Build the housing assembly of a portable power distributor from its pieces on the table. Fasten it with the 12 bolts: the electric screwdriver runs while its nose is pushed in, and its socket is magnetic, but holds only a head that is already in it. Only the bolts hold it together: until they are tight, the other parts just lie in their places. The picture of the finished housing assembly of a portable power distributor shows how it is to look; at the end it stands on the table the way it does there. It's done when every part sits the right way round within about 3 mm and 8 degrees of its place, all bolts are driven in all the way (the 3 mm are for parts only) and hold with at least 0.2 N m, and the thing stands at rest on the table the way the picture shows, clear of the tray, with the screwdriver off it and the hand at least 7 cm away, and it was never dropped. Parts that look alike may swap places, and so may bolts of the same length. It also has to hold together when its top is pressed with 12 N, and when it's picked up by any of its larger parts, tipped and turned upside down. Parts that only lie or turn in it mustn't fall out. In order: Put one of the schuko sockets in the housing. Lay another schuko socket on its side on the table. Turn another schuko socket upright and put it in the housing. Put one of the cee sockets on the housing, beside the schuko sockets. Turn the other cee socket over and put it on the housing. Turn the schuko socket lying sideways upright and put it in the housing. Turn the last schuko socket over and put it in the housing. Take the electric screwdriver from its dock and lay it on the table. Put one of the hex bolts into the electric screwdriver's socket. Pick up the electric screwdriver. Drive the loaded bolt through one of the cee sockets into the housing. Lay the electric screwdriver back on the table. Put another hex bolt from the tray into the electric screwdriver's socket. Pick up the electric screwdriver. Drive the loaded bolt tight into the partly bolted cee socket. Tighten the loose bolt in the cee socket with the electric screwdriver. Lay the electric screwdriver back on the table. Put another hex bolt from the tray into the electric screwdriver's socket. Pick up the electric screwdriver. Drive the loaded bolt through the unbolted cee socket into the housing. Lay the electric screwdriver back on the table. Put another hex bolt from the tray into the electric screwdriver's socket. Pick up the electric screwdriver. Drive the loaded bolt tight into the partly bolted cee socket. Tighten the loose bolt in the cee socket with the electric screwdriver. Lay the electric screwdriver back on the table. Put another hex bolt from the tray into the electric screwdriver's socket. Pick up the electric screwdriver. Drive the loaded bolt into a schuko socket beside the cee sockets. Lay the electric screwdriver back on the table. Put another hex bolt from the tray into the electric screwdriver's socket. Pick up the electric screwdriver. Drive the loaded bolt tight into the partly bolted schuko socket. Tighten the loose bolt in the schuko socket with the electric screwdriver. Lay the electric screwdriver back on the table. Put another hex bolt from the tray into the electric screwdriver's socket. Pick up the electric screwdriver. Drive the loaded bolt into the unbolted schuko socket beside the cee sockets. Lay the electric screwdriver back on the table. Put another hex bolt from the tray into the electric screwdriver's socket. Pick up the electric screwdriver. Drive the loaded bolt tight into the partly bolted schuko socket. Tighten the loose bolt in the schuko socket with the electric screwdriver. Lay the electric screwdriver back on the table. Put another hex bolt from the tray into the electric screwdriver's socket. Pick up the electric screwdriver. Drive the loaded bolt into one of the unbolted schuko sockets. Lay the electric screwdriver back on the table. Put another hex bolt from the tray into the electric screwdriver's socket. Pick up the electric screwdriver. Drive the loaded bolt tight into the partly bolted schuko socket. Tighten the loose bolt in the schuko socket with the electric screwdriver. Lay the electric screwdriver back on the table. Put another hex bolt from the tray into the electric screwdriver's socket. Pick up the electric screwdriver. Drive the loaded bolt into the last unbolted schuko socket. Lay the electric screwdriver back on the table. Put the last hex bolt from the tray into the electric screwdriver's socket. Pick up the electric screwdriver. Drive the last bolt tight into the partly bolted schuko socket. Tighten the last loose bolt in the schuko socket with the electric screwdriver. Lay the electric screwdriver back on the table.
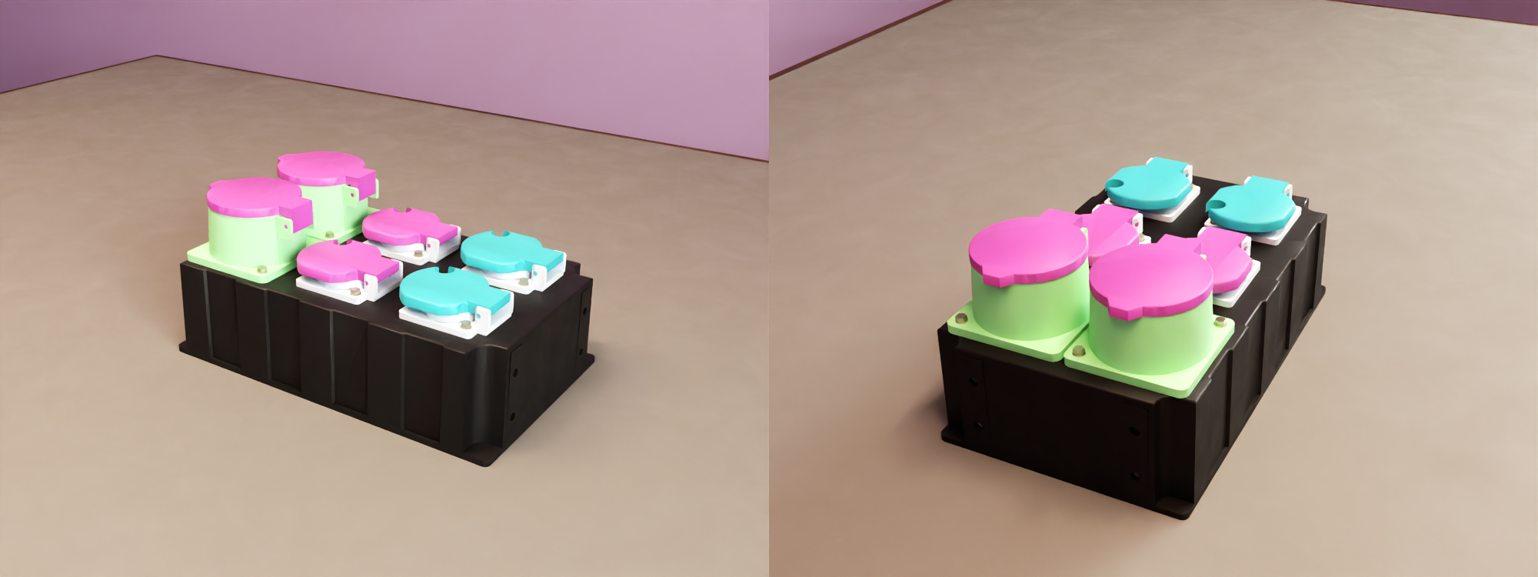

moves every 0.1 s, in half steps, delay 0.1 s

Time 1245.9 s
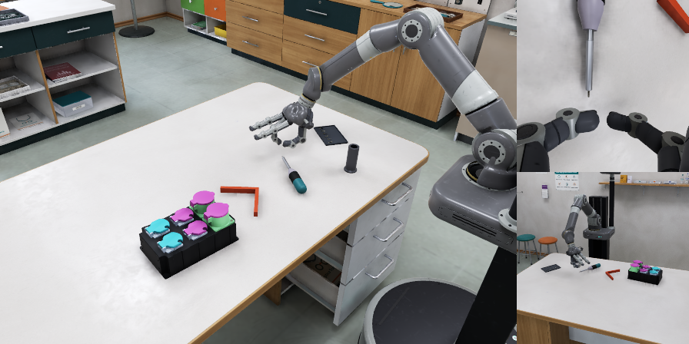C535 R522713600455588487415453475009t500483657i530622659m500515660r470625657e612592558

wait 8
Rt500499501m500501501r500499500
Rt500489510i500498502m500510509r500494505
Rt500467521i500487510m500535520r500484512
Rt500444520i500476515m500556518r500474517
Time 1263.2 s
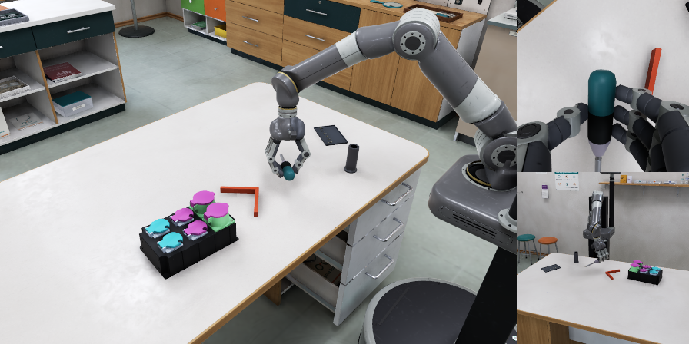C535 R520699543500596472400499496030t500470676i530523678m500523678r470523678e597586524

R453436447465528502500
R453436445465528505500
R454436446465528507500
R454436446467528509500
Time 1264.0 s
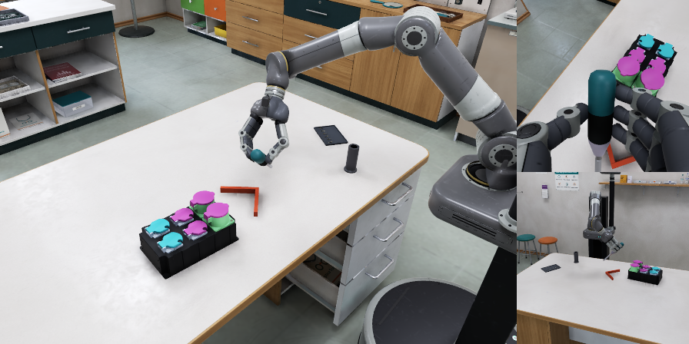C535 R499671518473570434407500538030t500470676i530523678m500523678r470523678e601583526

R452440442469530518500
R445446435468532520500
R446456431469532521500
R448464431469532524500
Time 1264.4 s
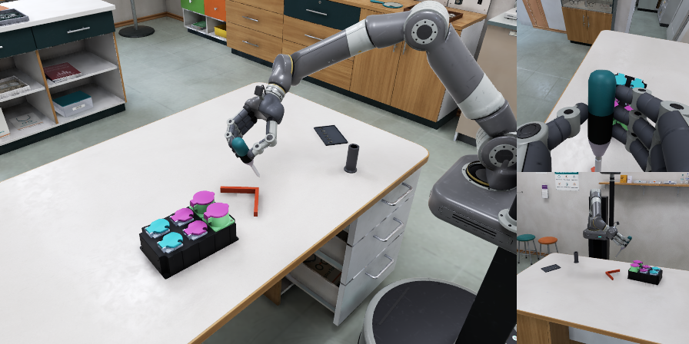C535 R486658505449548429418499558030t500470676i530523678m500523678r470523678e604579524

R453472435473532527500
R453482437475532526500
R455490439477530525500
R454504440478528526500
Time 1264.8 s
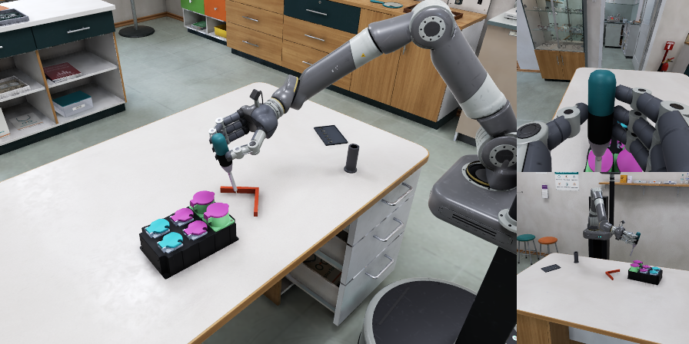C535 R476653493429525434432499573030t500470676i530523678m500523678r470523678e605579522

R454516443479528525500
R465528455485522518500
R479536469493516512500
R492538485496508507500
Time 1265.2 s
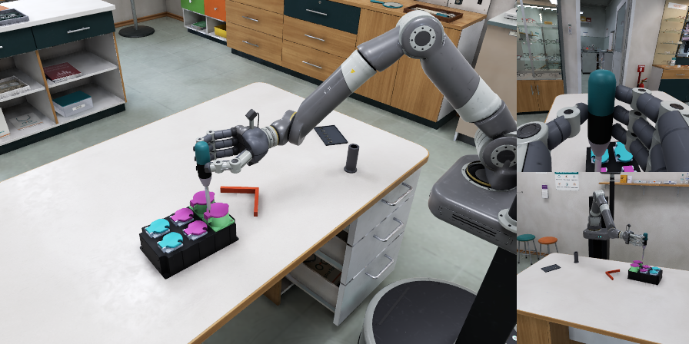C535 R466655481416504446446500584030t500470675i530523678m500523678r470523678e597585519

R498538493
R501530498m500486495
R504518498
R504508498
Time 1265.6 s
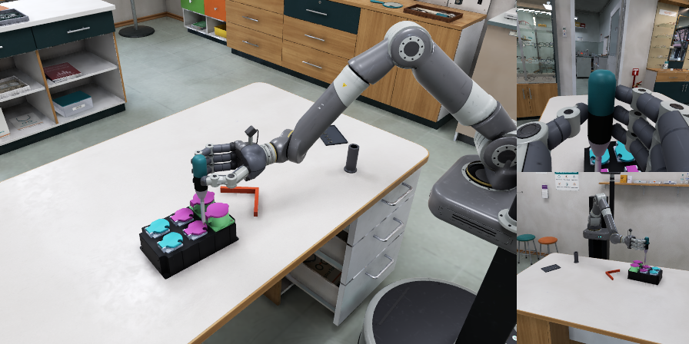C535 R465663479414500449449499586030t500470675i530523678m500523678r470523678e592590518

R501502498
hold
hold
hold
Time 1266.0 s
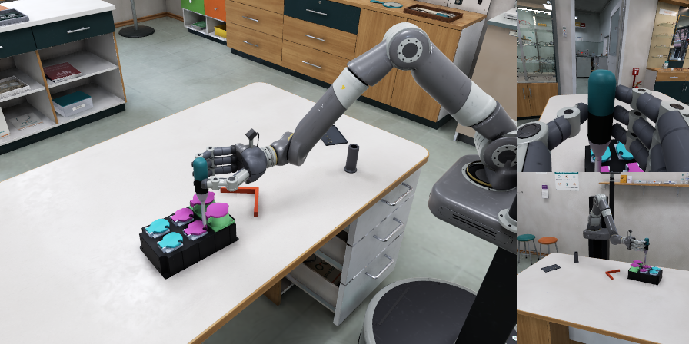C535 R465664479414500449449499586030t500470675i530523678m500523678r470523678e591591518

hold
hold
hold
hold
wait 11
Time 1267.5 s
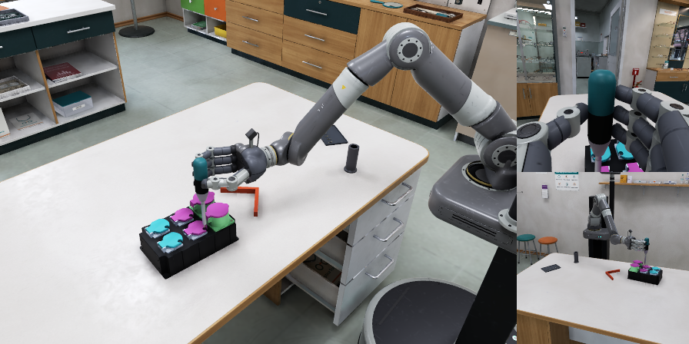C535 R465664479414500449449499586030t500470675i530523678m500523678r470523678e591591518

hold
hold
hold
hold
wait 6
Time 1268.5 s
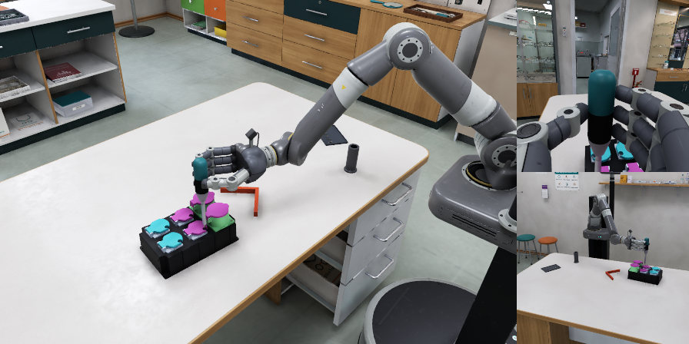C535 R465664479414500449449499586030t500470675i530523678m500523678r470523678e591591518

hold
hold
hold
hold
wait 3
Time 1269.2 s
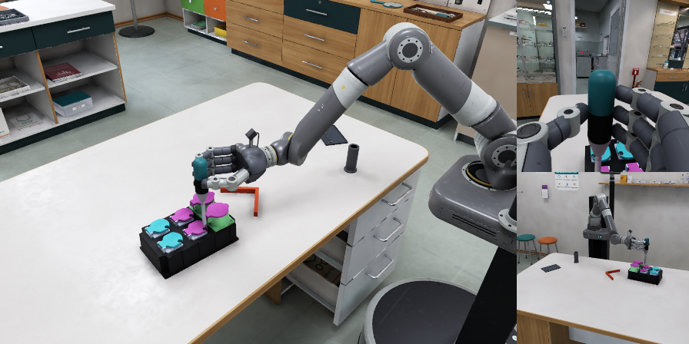C535 R465664479414500449449499586030t500470675i530523678m500523678r470523678e591591518

hold
hold
hold
hold
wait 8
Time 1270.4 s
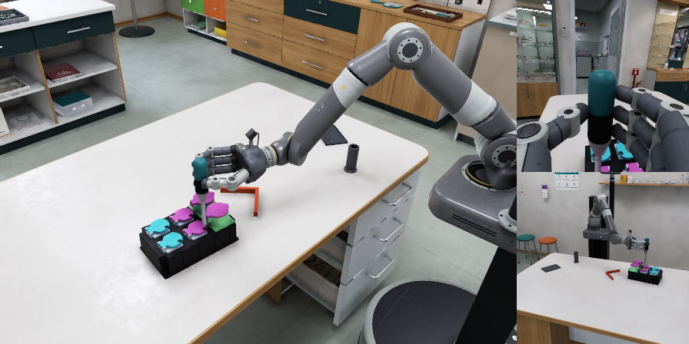C535 R465664479414500449449499586030t500470675i530523678m500523678r470523678e591591518

hold
hold
hold
hold
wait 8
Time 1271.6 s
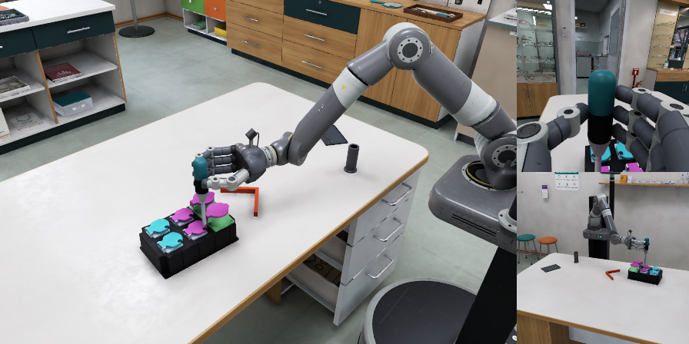C535 R465664479414500449449499586030t500470675i530523678m500523678r470523678e591591518

hold
hold
hold
hold
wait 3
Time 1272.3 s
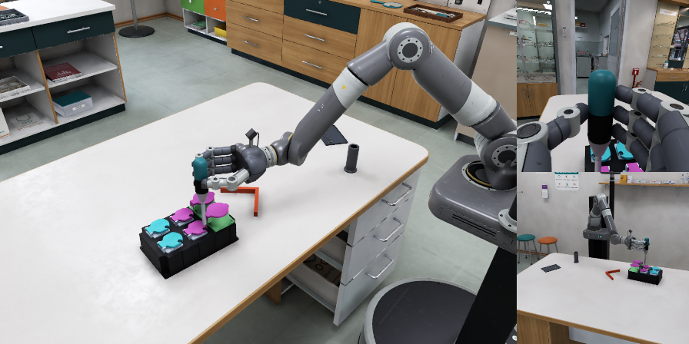C535 R465664479414500449449499586030t500470675i530523678m500523678r470523678e591591518

hold
hold
hold
hold
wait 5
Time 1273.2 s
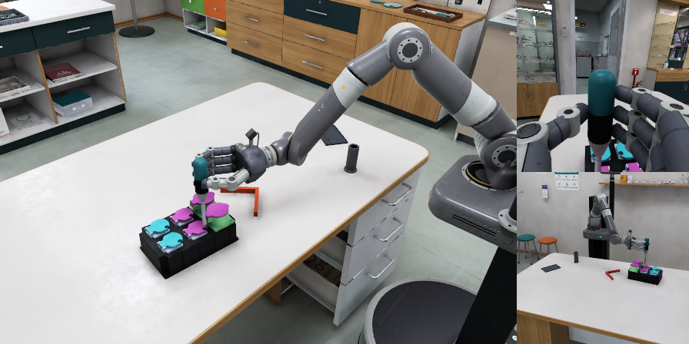C535 R465664479414500449449499586030t500470675i530523678m500523678r470523678e591591518

hold
hold
hold
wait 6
R500500500
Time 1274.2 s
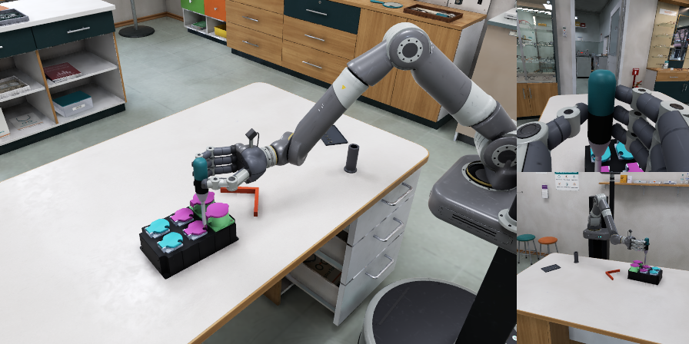C535 R465664479414500449449499586030t500470675i530523678m500523678r470523678e591591518

R500506500
R500512500
R500514500
R502512501
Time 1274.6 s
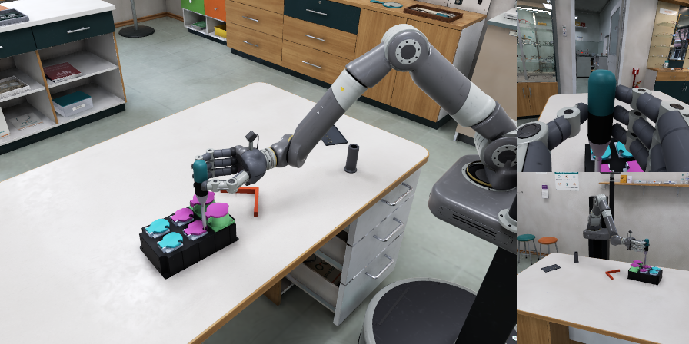C535 R465667479414500449449499586030t500470675i530523678m500523678r470523678e590592518

R502510501
R500506500
R497504500
hold
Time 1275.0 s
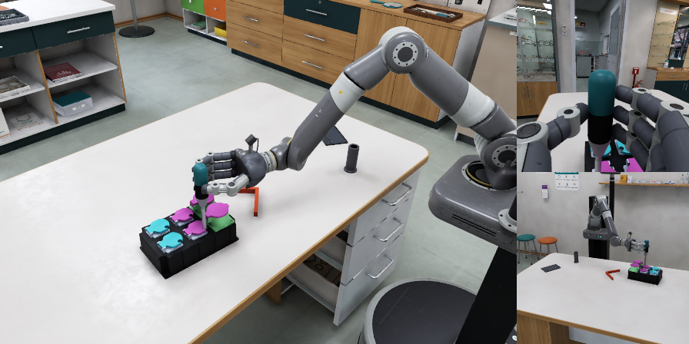C535 R465669479414500449449499586030t500470675i530523678m500523678r470523678e589594519

R503500500
R505500497
R504502501
R503502505
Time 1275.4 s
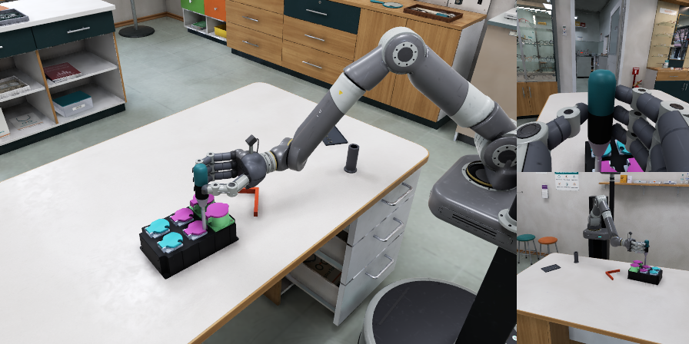C535 R465669479414500449449499586030t500470676i530523677m500523678r470523678e589594518

R498502506
R494502500
R497498495
R504496495
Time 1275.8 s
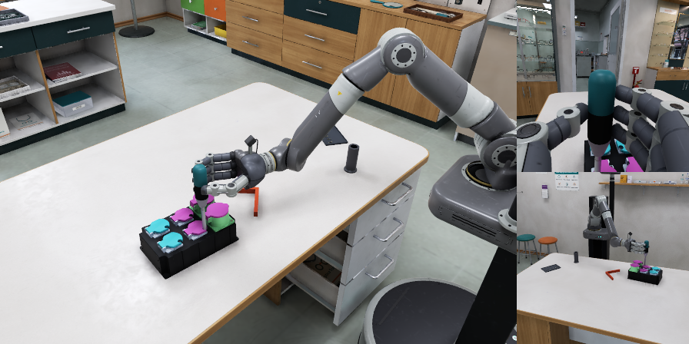C535 R465670479414500449449500586030t500470676i530523677m500523678r470523677e588594519

R506496502
R503496505
R498498506
R494498500
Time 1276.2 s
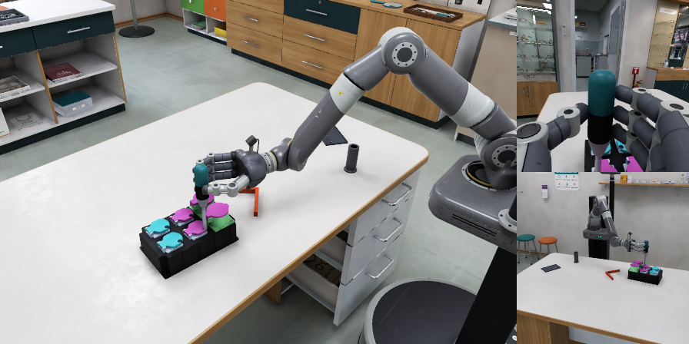C535 R465669479414500449449500586030t500470676i530523677m500523678r470523677e589594519

R498500496
R504500493
R504498498
R500498503
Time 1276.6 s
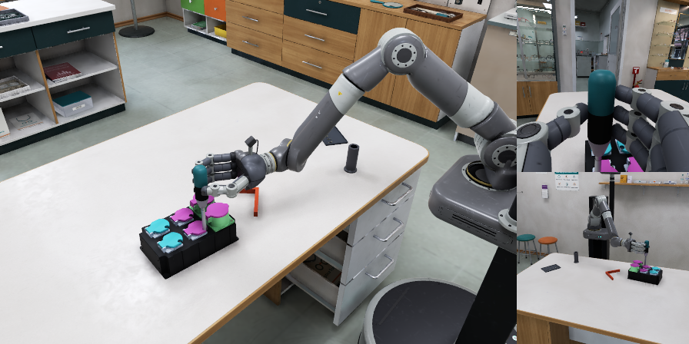C535 R465670479414500449449499586030t500470676i530523677m500523678r470523677e588594518

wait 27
Rr500487496
hold
hold
hold
hold
hold
hold
hold
hold
hold
hold
hold
hold
hold
hold
hold
hold
hold
hold
hold
hold
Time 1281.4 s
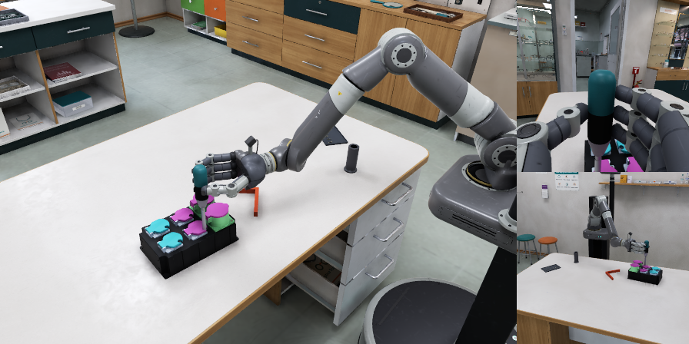C535 R465670479414500449449500586030t500470676i530523677m500523678r470523677e588594519

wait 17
R502500501
hold
R500502500
R497502497
R500502497
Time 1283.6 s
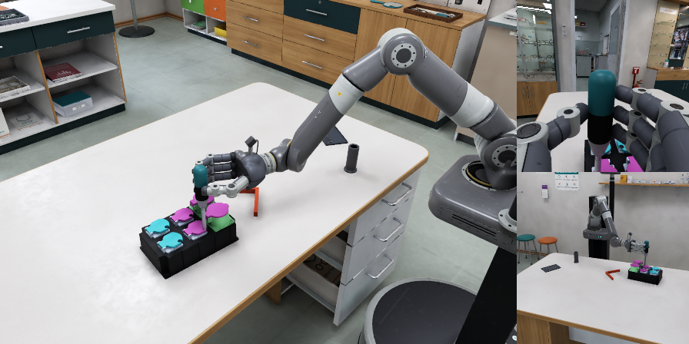C535 R465670479414500449449499586030t500470676i530523677m500523678r470523678e588595519

R506500500
R506498502
R500498506
R496498505
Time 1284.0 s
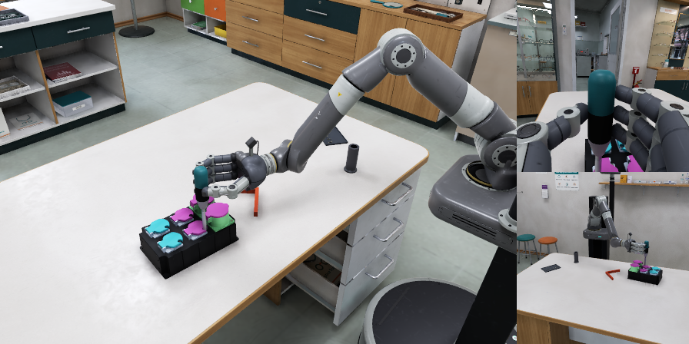C535 R465671479414500449449499586030t500470676i530523677m500523678r470523678e588595519

R496498499
R501498496
R508500496
R509500502
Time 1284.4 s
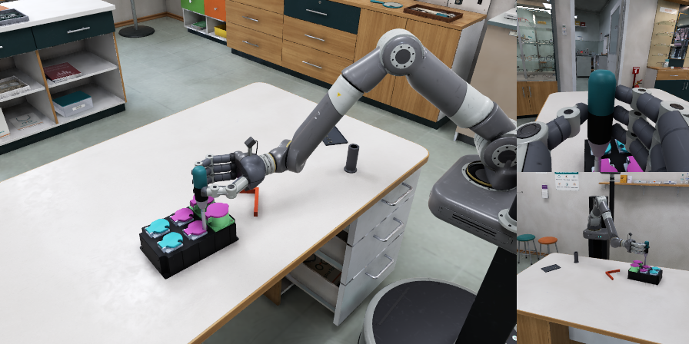C535 R465671479414500449449500586030t500470676i530523677m500523678r470523678e588595519

R502500507
R496502505i500487496
R493502496
R498502493
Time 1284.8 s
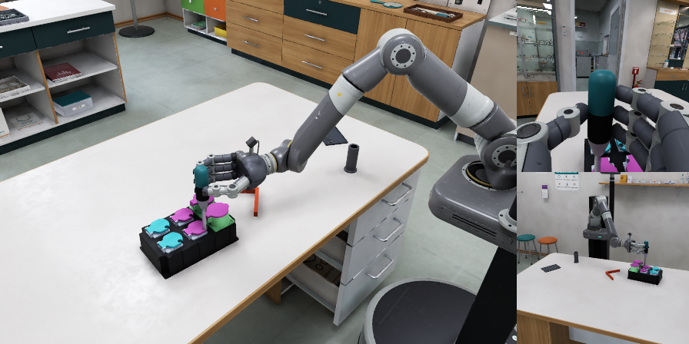C535 R465671480414500449449500586030t500470676i530523677m500523678r470523678e588595519

R507502495500502500500
R507502504
R501502508
R498504506
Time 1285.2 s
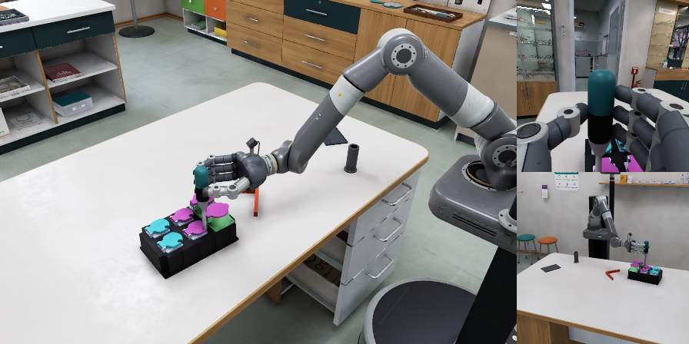C535 R466671479413500450450499587030t500470676i530523678m500523678r470523678e588595519

R497502500
R498502496
hold
hold
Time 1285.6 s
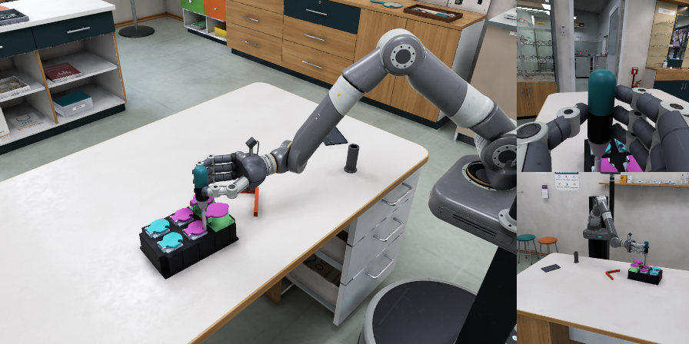C535 R465671479413500450450500587030t500470676i530523678m500523678r470523678e588595519

hold
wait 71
R502506501
R502510501
R502512501
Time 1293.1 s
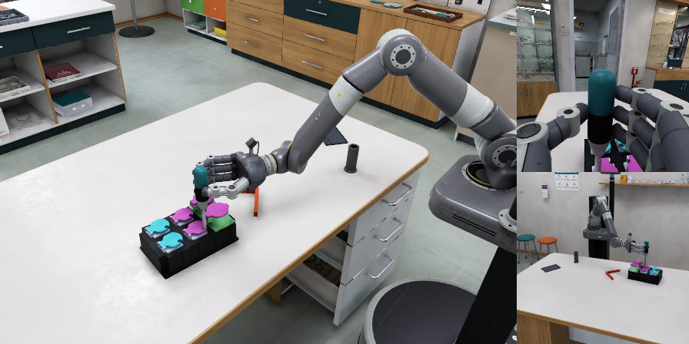C535 R465671479413500450450500587030t500470676i530523678m500523678r470523678e588595519

R502512501
R502512501
R500512500
R500514500
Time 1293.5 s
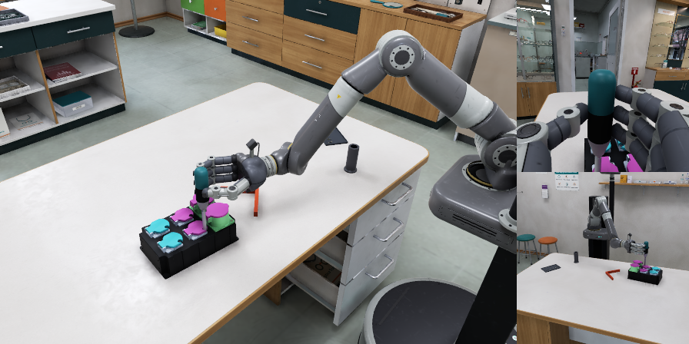C535 R465672479413499450450500587030t500470676i530523678m500523678r470523678e587596519

R500514500
R500516500
hold
hold
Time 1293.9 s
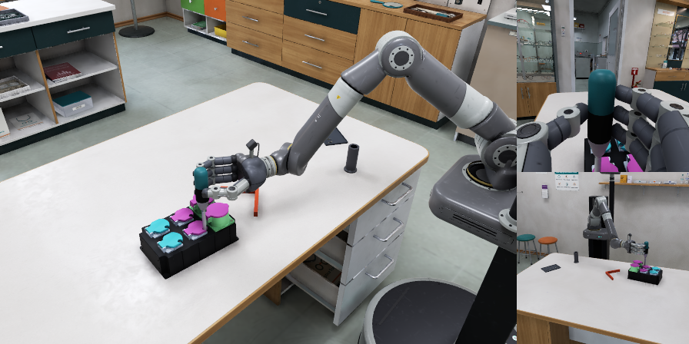C535 R465672479413499450450500587030t500470676i530523678m500523678r470523678e587596519

R502516501
hold
R500518500
hold
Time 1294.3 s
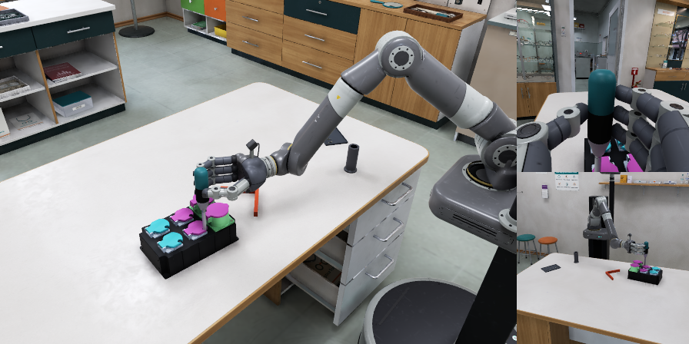C535 R465672479413499450450500587030t500470676i530523678m500523678r470523678e587597519

hold
hold
hold
hold
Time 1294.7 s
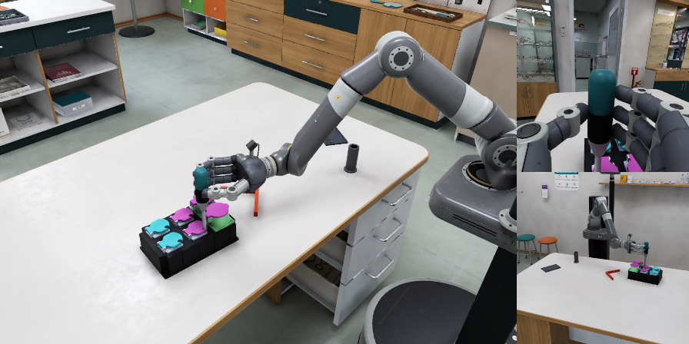C535 R465672479413499450450500587030t500470676i530523678m500523678r470523678e587597519

R502518501
hold
Ri500486495
hold
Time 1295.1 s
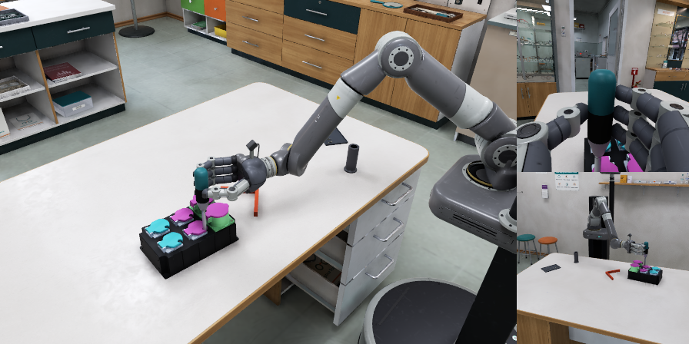C535 R465673479413499450450500587030t500470676i530523678m500523678r470523678e587597519

hold
hold
hold
hold
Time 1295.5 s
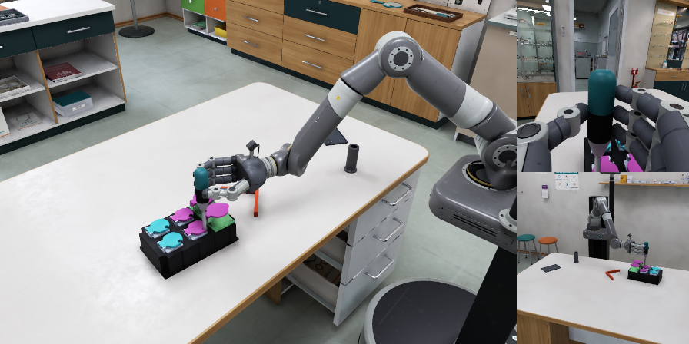C535 R465673479413499450450500587030t500470676i530523678m500523678r470523678e587597519

R500516500
R500518500
hold
hold
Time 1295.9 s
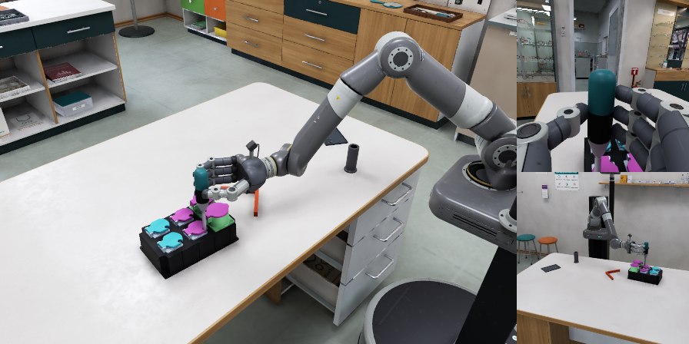C535 R465673479413499450450500587030t500470676i530523678m500523678r470523678e586597519

R500518500
hold
R502518501
hold
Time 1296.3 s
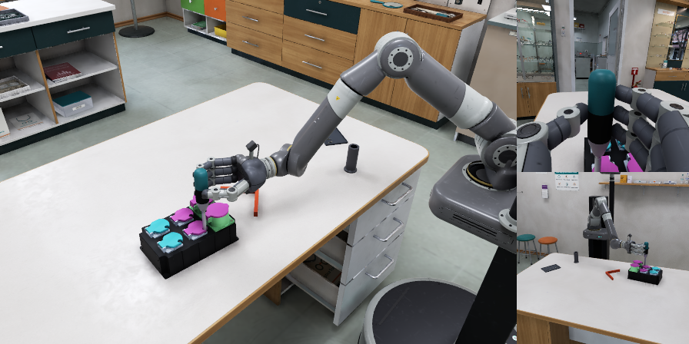C535 R465673479413499450450500587030t500470676i530523678m500523678r470523678e586597519

hold
R500518500
Rt500523492r500485494
Rr500486495
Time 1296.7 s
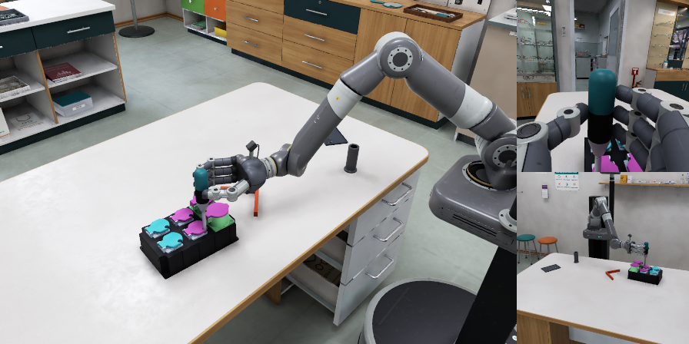C535 R465673479414499450450500587030t500470675i530523678m500523678r470523678e586597519

R503520500
hold
hold
R500518500
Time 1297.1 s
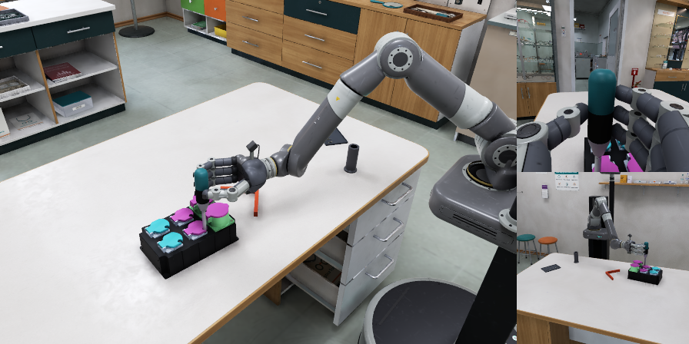C535 R465673479413498450450500587030t500470675i530523678m500523678r470523678e586597519

hold
hold
hold
hold
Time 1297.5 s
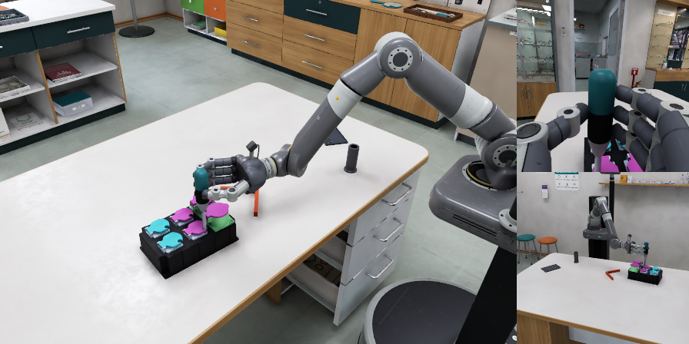C535 R465673479413498450450500587030t500470675i530523678m500523678r470523678e586597519

R502490501
R502444501
R502432501
R502454501
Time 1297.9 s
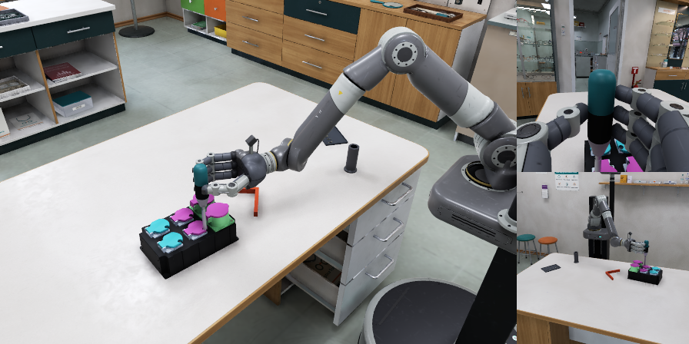C535 R465665479413500450450500587030t500470676i530523678m500523678r470523678e591591518

hold
hold
R501496498
hold
